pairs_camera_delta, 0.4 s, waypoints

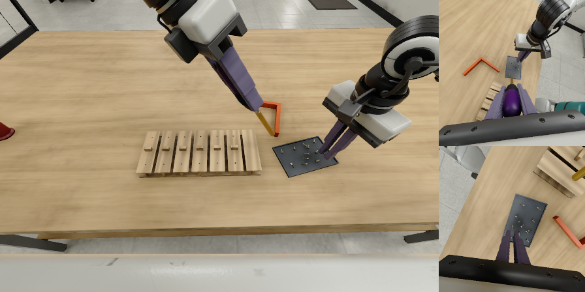R 274 14 451, 6 55 83, -42 -74 52, 9. L 52 -87 324, 55 48 68, 44 52 -73, 31. Base. Camera 419, 0 -58 -82

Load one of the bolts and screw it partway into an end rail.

R: position x=-1 y=+16 z=+20 rotation rx=+0.1 ry=+1.2 rz=+1.7 grip=+1 | L: position x=+0 y=+0 z=-1 grip=-31 | base forward=+0 left=+0 turn_left=+0.0
